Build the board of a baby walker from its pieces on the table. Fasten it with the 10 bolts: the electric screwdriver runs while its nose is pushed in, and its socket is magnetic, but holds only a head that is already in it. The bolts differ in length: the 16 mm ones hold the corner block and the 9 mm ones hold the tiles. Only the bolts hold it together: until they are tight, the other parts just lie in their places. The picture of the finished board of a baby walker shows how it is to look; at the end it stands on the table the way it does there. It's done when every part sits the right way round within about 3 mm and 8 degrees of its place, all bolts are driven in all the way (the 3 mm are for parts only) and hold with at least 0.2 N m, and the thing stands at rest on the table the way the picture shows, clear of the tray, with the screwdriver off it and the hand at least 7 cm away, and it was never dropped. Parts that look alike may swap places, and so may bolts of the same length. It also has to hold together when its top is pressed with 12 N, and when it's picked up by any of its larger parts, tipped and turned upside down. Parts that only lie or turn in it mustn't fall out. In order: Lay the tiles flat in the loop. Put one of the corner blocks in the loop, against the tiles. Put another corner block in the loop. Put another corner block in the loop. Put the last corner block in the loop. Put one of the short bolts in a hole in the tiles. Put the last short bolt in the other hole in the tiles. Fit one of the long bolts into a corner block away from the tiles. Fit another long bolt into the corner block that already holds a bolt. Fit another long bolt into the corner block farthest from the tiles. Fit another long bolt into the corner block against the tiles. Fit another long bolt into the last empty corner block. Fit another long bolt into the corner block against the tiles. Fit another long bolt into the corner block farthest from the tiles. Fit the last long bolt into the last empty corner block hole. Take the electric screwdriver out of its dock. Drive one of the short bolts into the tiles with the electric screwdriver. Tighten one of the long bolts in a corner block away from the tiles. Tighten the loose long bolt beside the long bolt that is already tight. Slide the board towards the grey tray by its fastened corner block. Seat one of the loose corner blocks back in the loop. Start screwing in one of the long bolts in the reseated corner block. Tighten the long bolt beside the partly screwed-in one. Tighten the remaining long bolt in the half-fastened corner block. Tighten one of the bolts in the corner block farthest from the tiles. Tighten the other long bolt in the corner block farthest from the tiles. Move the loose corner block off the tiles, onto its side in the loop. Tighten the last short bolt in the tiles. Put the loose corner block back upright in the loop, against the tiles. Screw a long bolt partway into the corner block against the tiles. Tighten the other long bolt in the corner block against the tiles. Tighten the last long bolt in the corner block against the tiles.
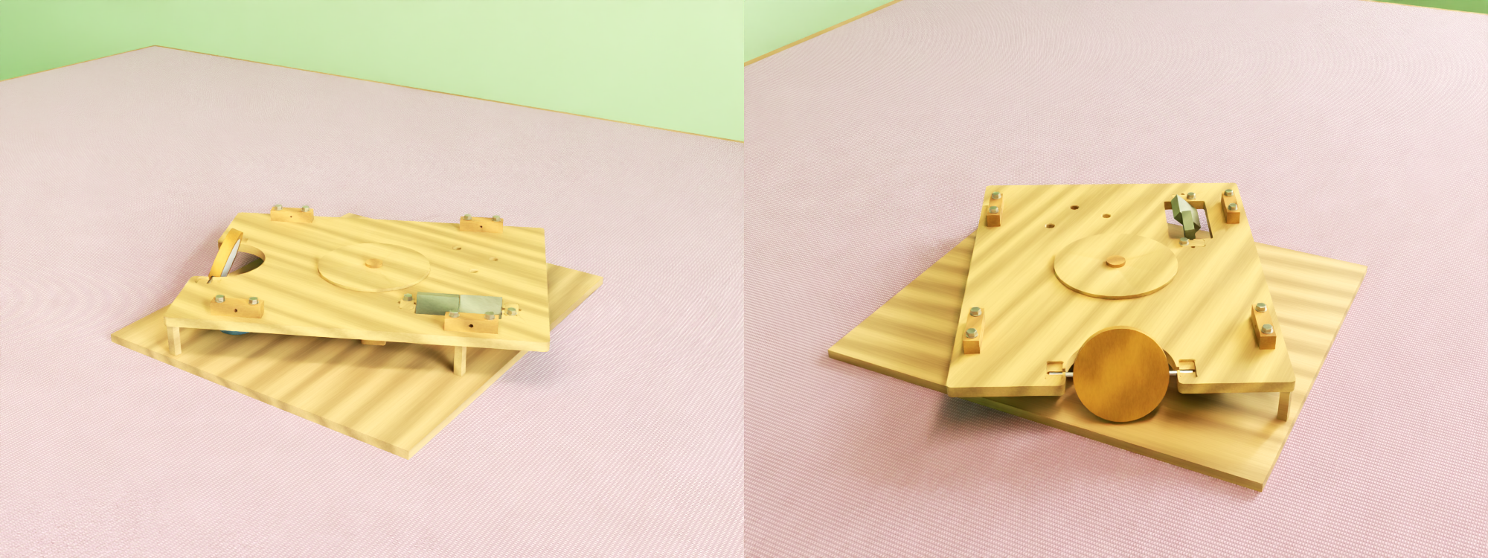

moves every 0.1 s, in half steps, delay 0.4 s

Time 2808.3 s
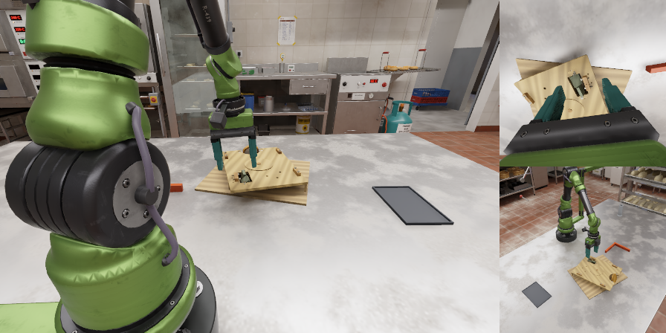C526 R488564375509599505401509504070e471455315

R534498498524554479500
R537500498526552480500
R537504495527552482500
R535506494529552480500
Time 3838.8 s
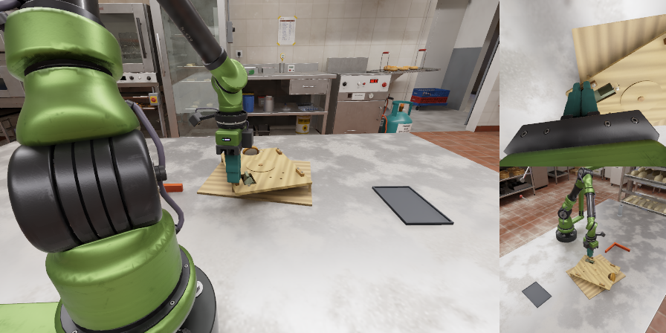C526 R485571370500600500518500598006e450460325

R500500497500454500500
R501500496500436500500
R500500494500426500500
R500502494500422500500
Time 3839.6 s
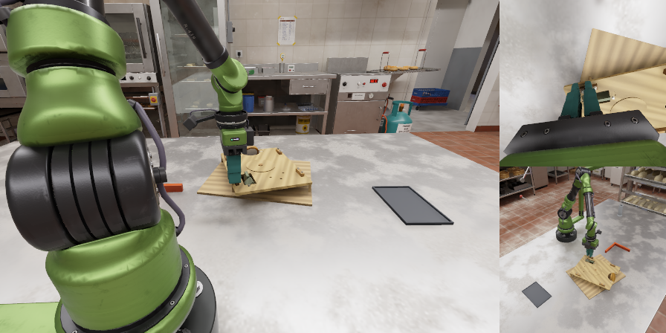C526 R485570369500600500474500597011e454459323

R504500498499424499500
R504500501500424500500
R504500501499422501500
R504500498499422501500
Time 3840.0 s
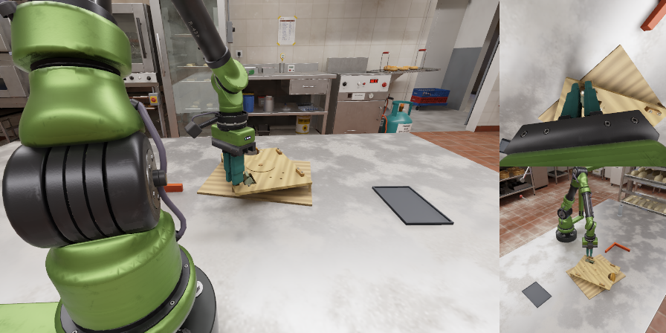C526 R485571368500600500425500566011e458457321

R504500498500422500500
R504500498500422500500
R503500500500424500500
R503498503500424500500
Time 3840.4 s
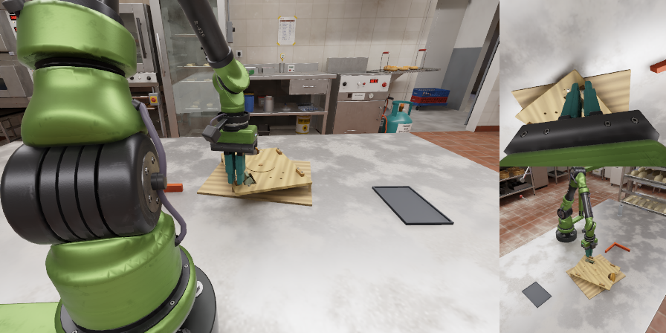C526 R486571368501600499401501515011e462457321

R503498503500422500500
R502498504500422500500
R502500504500422500500
R503500503500422500500
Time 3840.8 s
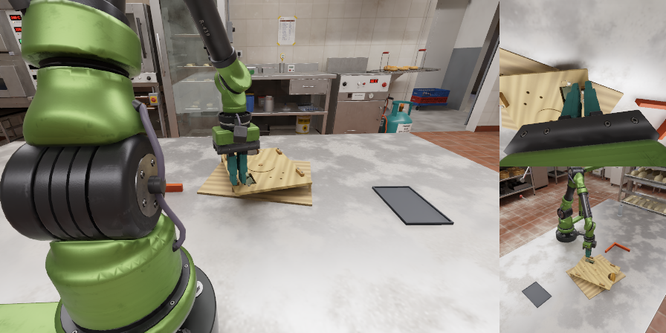C526 R487571368500600500409500460011e465457320

R503500503500422500500
R502500504500424500500
R500502506500424500500
R500502506500422500500e504502504
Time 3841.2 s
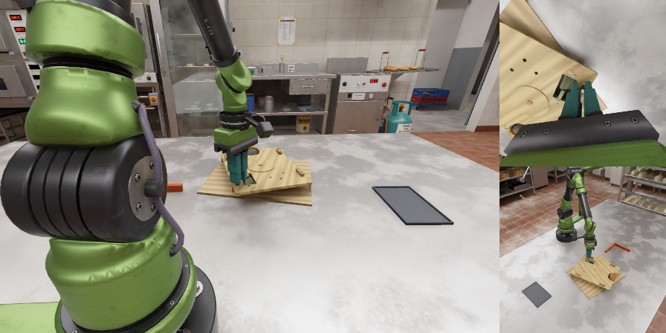C526 R487570369501600500445500416011e468456319

R500500503500422500500
R500500503500422500500
R500500503500432500500
R497500503500448500500
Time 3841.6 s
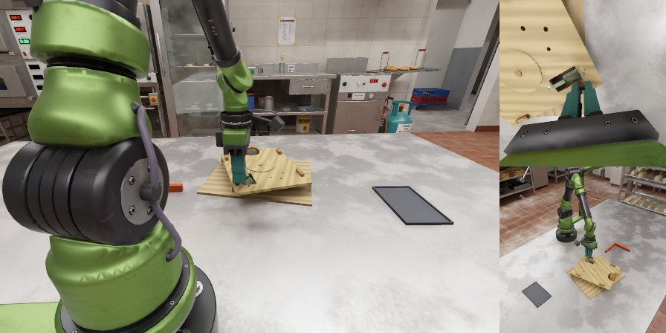C526 R488571370500600500499500400011e470457319

R496500502500468500500
hold
R500500500
hold
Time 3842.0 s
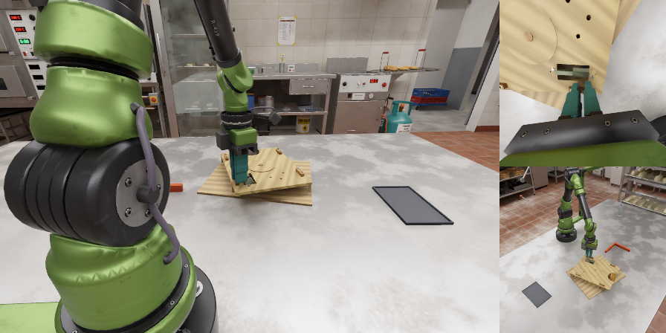C526 R488571370500600500552500414011e472457319

hold
hold
hold
hold
hold
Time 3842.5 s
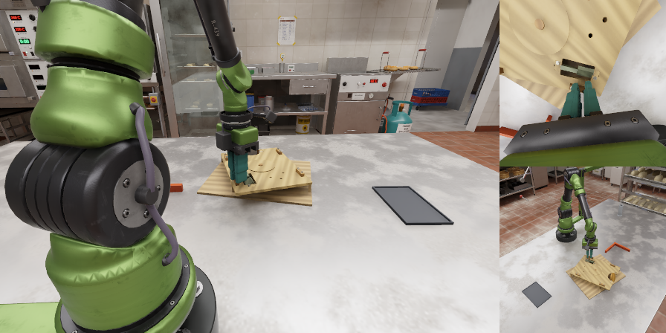C526 R487571371500600500563500423011e472457319

hold
hold
hold
R500500500500500500497
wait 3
R499500501500500500497
hold
hold
R500500500500510500500
R500500500500526500500
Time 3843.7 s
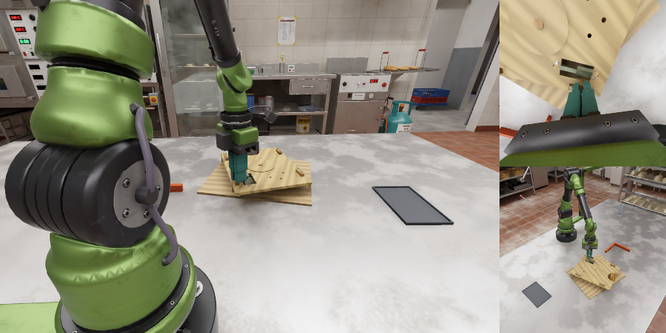C526 R487571370500600500563500422007e472457319

R501500499500548500500
R500500497500566500500
R500498497500576500500
R498498496500578500500
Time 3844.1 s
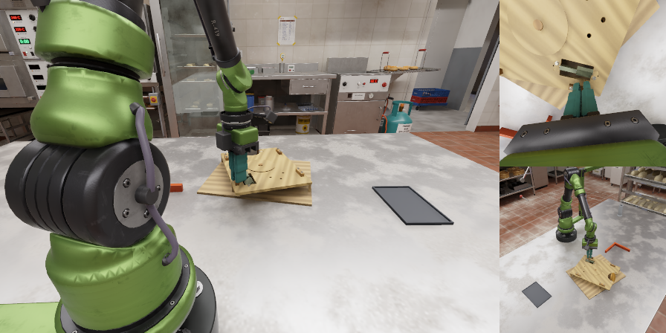C526 R487571370500600500561500421006e472457319

R498498496500578500500
R498500496500578500500
R500500497500578500500
R500498497500578500500
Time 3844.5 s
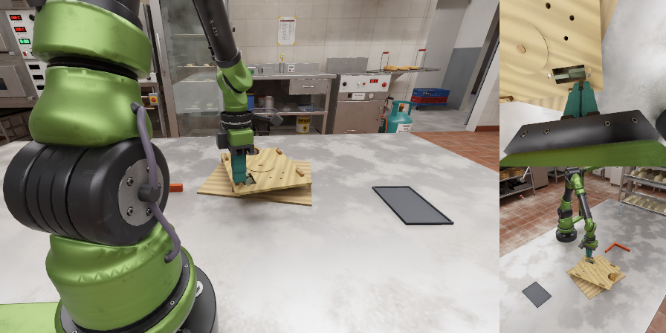C526 R488571370500600500528500404006e470457319

R500498497500578500500
R500500497500576500500
R499500499500576500500
R496500499500578500500
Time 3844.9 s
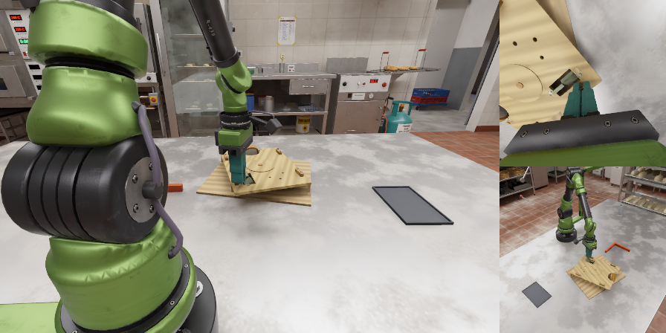C526 R487571369500600500465500406006e468457319

R496500499501578499500
R496500499500578500500
R496500499500578500500e479502505
R496500499500578500500
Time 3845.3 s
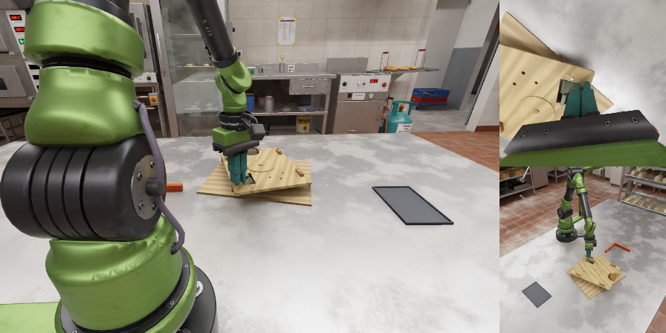C526 R487571368500600499420500440006e466457320

R497500500500576500500
R497500500500578500500
R497500500500578500500
R497500500500578500500
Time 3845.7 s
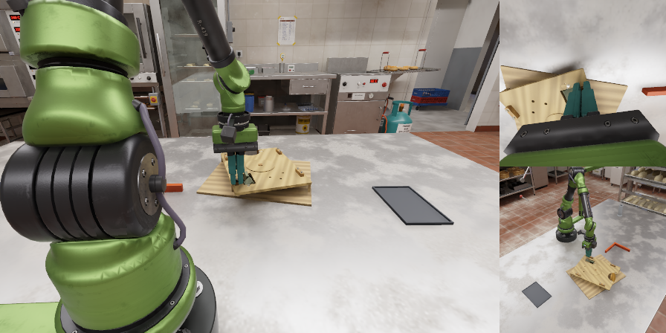C526 R486571368501600499400501494006e463457320

R499500501500578500500
R497498503500578500500
R499498504501576499500
R499498504501576499500
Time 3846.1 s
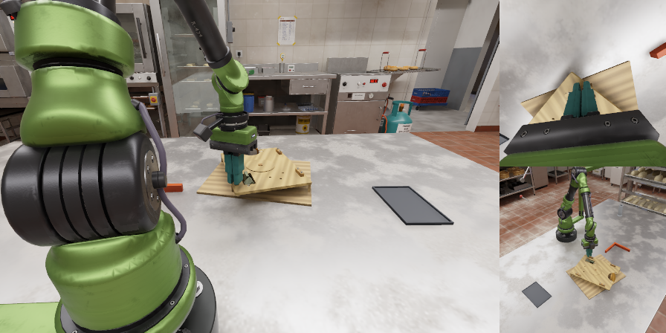C526 R485571368500600499413501549006e459457321

R500498506500578500500
R500498506500578500500
R500498506501566499500
R499500504501550499505e479508508
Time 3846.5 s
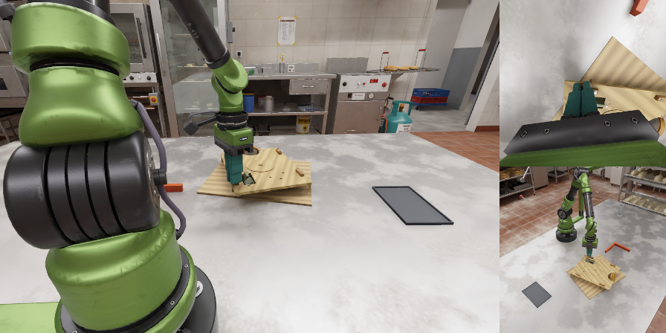C526 R485571369500600499453501588006e456458323

R500500503500528500500
R501500501500510500500
R500500500
hold
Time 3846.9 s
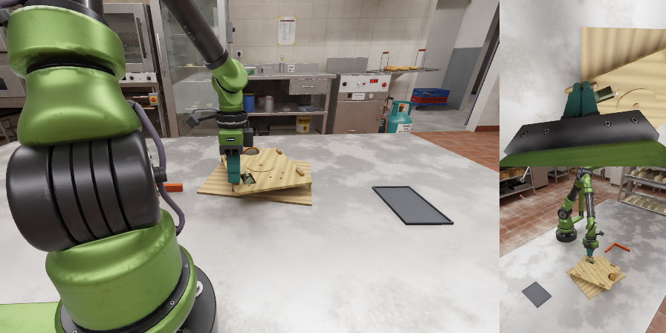C526 R485571370500600499506501600006e452460324

R499500499500488500500
R500500497500474500500
R501500496500452500500
R503500497500434500500
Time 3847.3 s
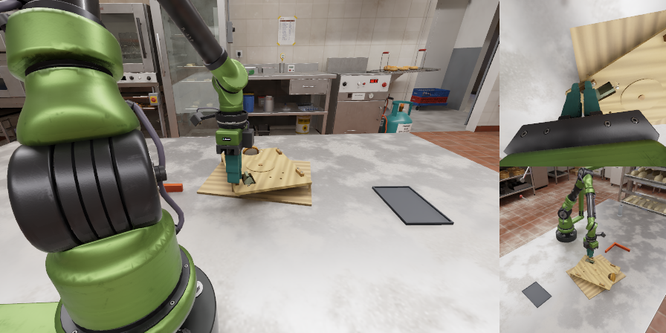C526 R485571370500600499519501598011e450460325

R503500497500424500500
R500500497500422500500
R501500496500424500500
R501500496500424500500
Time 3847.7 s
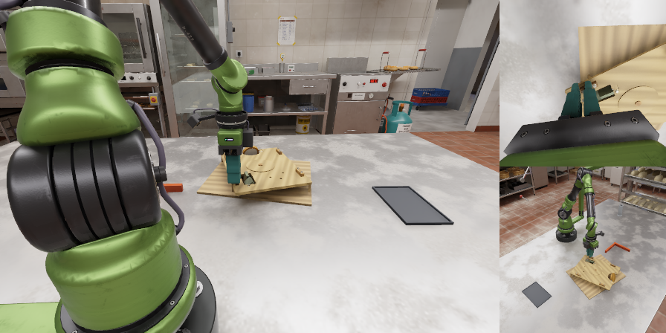C526 R485571369500600499499501600011e452460324

R503500497499422501500
R503500497499422501500
R504498498500422500500
R504498498500422500500
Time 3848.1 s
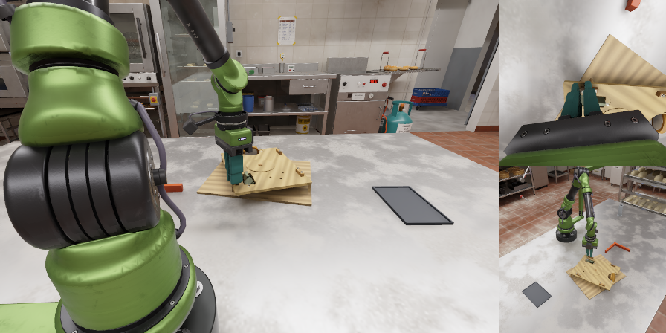C526 R485571369501600500446501584011e456458322

R503500500500424500500
R503500500500424500500
R503500500500422500500
R504500501500422500500
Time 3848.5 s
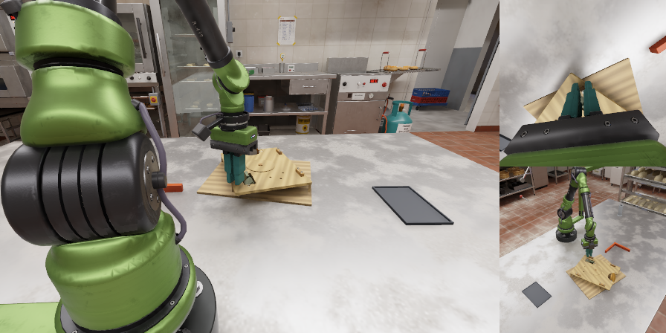C526 R486571368500600499409501541011e460457321

R504500501500422500500
R504500501500422500500
R503500503500422500500
R503500503500424500500
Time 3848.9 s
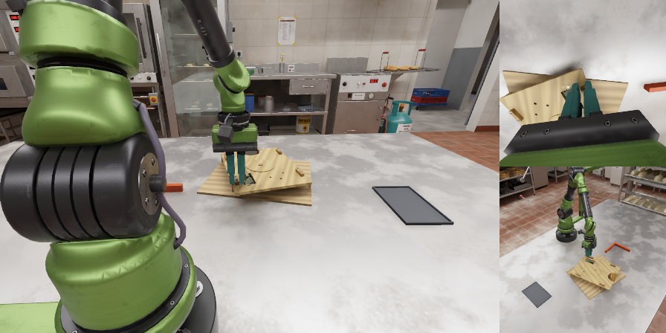C526 R486570368500600500401500486011e464457320

R503500503500424500500
R502500504500422500500
R502500504500422500500
R502500504500422500500
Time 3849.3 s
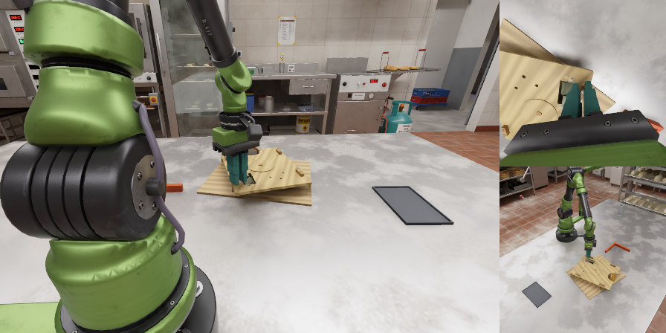C526 R487571369500600500425500434011e466456319

R502500504500422500500e504502501
R499498504500422500500
R497500503500424500500
R500500503500424500500
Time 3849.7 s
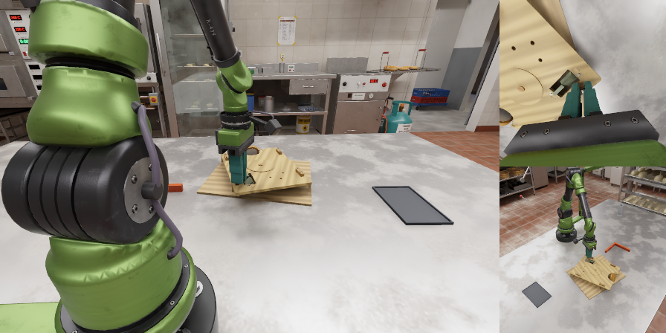C526 R488571369500600500473500404011e469456319

R499500501500434500500
R497500503500450500500
R497500503500470500500
R499500501500488500500
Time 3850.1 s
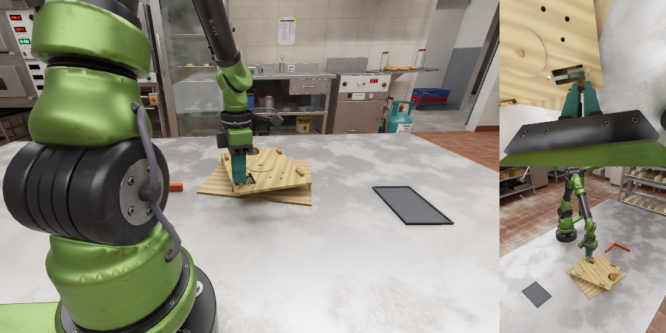C526 R488570370500600500529500404011e471457319

hold
hold
hold
hold
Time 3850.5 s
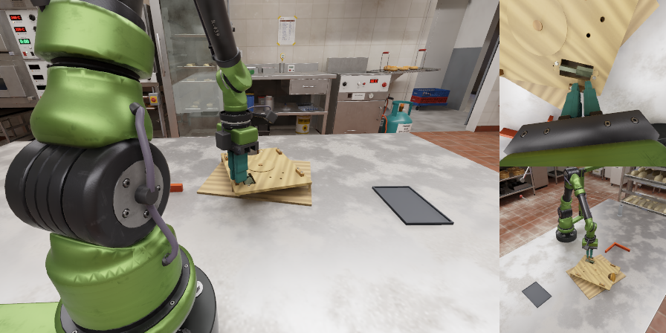C526 R487570371500600500563500422011e472457319

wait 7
R500500500500500500497
R500500500500500500508
hold
hold
R500500500500500500497
R500500500500500500497
hold
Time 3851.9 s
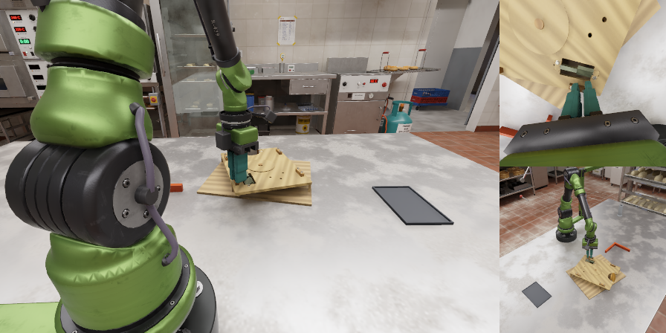C526 R487570371500600500563500422011e472457319

R500500500
hold
hold
hold
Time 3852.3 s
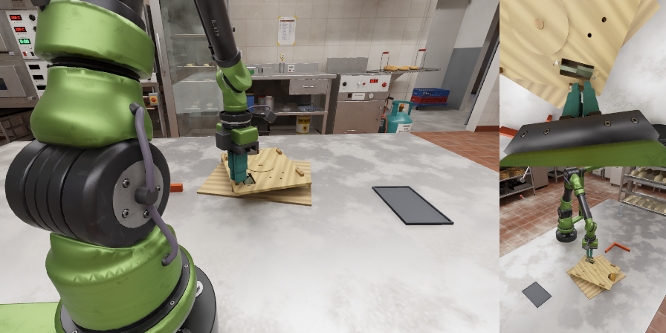C526 R487570371500600500563500422009e472457319

hold
hold
hold
R501500499
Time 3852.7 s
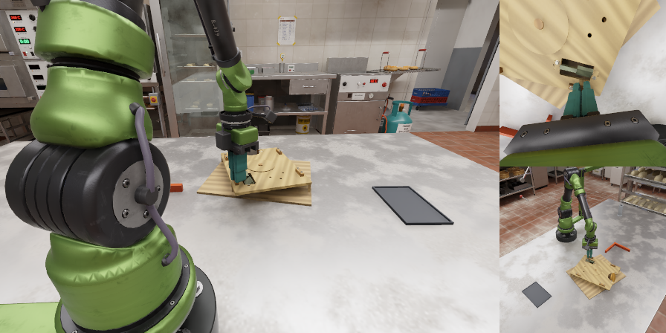C526 R487570371500600500563500422006e472457319

hold
hold
R501502499499512499500
R503502500499528499500
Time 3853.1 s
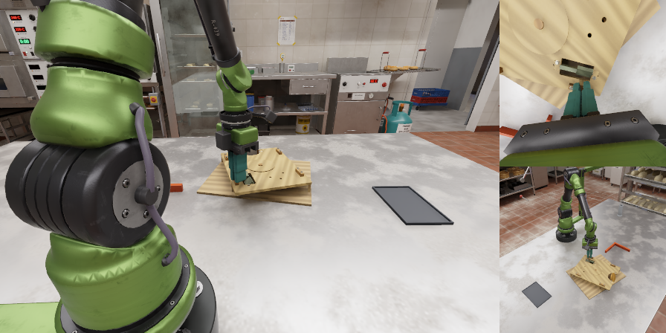C526 R487570371500600500563500422006e472457319

R501502499499548499500
R503502497500564500500
R503502497500574500500
R501502496500578500500
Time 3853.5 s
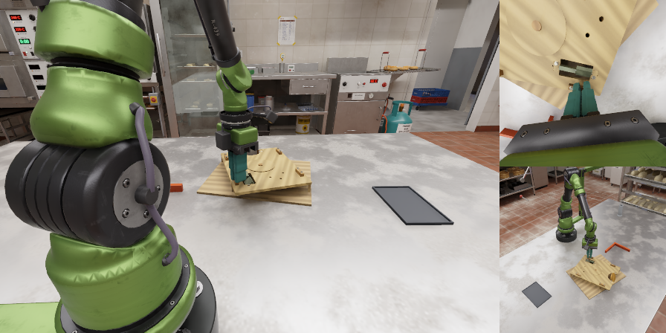C526 R487570370500600500558500419006e472457319

R501502496500580500500
R500500494500580500500
R500500494499578499500
R500500497499578499500
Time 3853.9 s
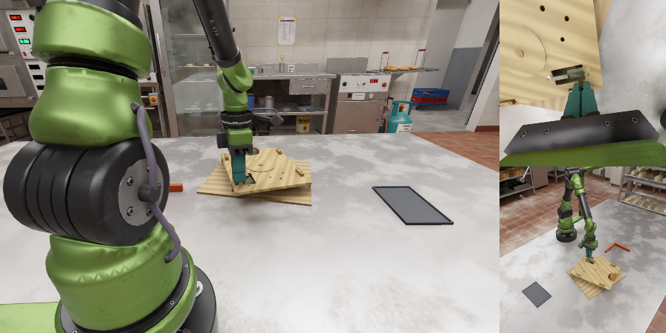C526 R488570370500600500515500401006e471457319

R500500497500578500500
R498502496500578500500
R498502496500578500500
R498502496499578499500
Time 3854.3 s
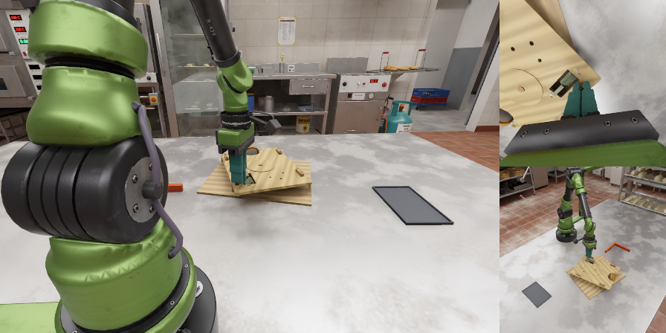C526 R487570369500600500458500409006e469457319

R498502496499578499500
R498502496499576499500
R498502496500578500500
R499502499500578500500
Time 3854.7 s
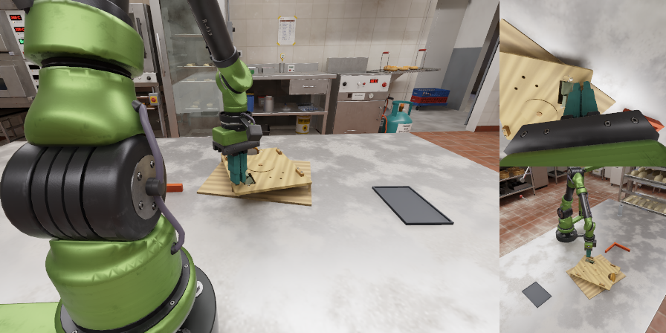C526 R487570368500600500416500446006e466456319

R499502499499578499500e479504508
R497502500499578499500
R497500500500578500500
R499500501500578500500
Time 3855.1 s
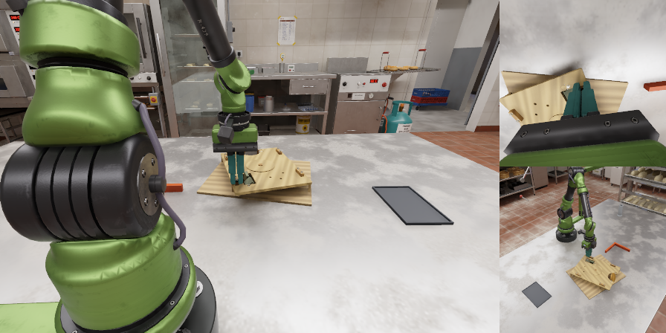C526 R486570368500600500400500501006e464457320

R499500501500578500500
R497500503500578500500
R497500503500576500500
R497500503500576500500
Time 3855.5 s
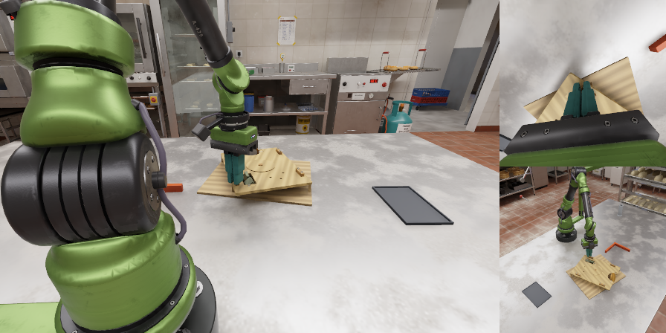C526 R486571368500600500417500555006e460457321

R499500504500578500500
R499500504500578500500
R499502504500566500500e474510511
R500502503500550500505
